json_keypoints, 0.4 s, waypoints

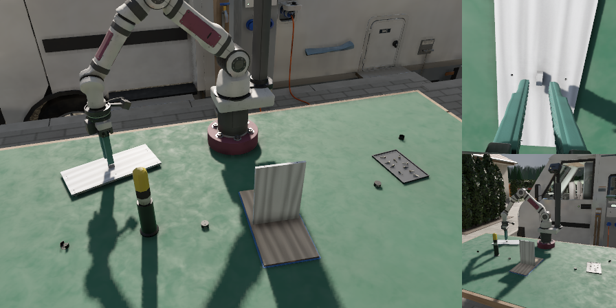R 60 -403 51, 1 0 -100, 95 30 1, 25. Camera 1079 -308 745, -78 22 -58, 27 96 0
{"arm": {"points": [58.9, -403.0, 171.3, 38.5, -410.0, 51.2, 80.9, -396.7, 51.5]}}

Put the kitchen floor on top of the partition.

{"arm": {"points": [59.2, -399.7, 147.3, 37.8, -406.6, 27.4, 80.2, -393.1, 27.3]}}
